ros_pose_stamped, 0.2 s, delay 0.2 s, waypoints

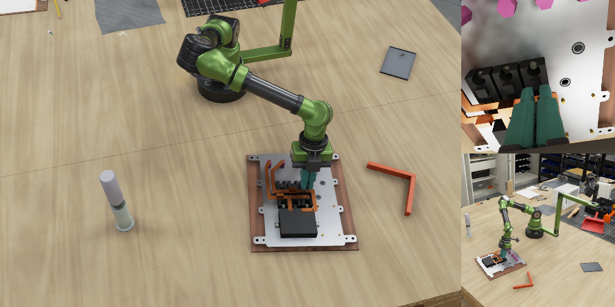R 472 113 65, 21 -5 -98, 22 98 0, 7. Camera 1047 -240 1033, -59 15 -79, 24 97 0
pose: {position: {x: 0.4723, y: 0.1131, z: 0.0652}, orientation: {x: 0.111, y: 0.988, z: -0.012, w: 0.109}}
gripper: {position: 0.0066}

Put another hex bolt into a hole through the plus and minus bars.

pose: {position: {x: 0.4722, y: 0.1129, z: 0.0646}, orientation: {x: 0.110, y: 0.988, z: -0.011, w: 0.103}}
gripper: {position: 0.0126}
